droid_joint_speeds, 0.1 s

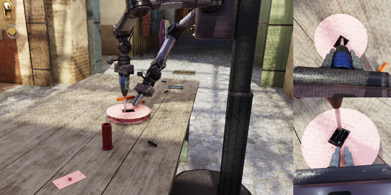R joints 54 20 -113 82 0 -19 -112, 435 103 819, 35 62 -70, 87 -50 0, 10. L joints 85 36 -111 93 -66 -6 22, 472 172 931, 0 0 -100, 82 -57 0, 37. Torso joints 861. Base. Camera 19 1380 1273, 25 -92 -30, -96 -27 1

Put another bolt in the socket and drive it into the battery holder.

[0.00, 0.00, 0.00, 0.00, 0.00, 0.00, 0.00, 0.91, -0.06, -0.03, -0.02, -0.06, 0.06, -0.03, -0.03, 1.00, 0.000, 0.000, 0.000, 0.00]
